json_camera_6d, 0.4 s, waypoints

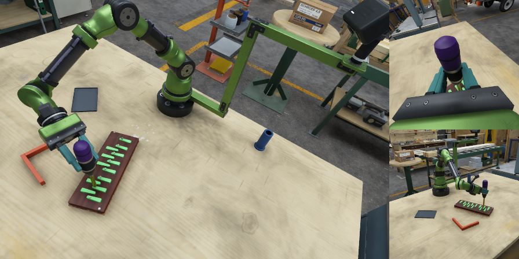R -281 83 566, 60 80 0, -65 49 -58, 37. Camera 1460, 18 -64 -74
{"arm": {"position": [-0.281, 0.083, 0.566], "rotation": [0.463, -0.352, -0.813, -0.650, 0.489, -0.582], "gripper": 0.037}}

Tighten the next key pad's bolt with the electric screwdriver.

{"arm": {"position": [-0.282, 0.084, 0.568], "rotation": [0.464, -0.355, -0.811, -0.650, 0.486, -0.584], "gripper": 0.000}}
